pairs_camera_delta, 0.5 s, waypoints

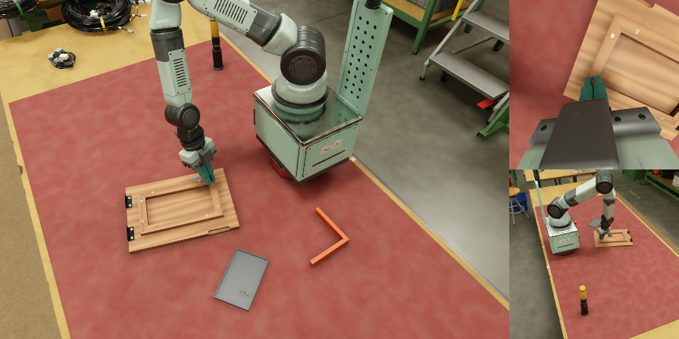R -139 26 1136, 24 77 59, -65 58 -50, 6. Camera 1690, -1 -65 -76

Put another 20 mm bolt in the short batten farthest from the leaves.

position x=+0 y=+2 z=+2 rotation rx=+0.0 ry=+0.3 rz=-0.3 grip=-6
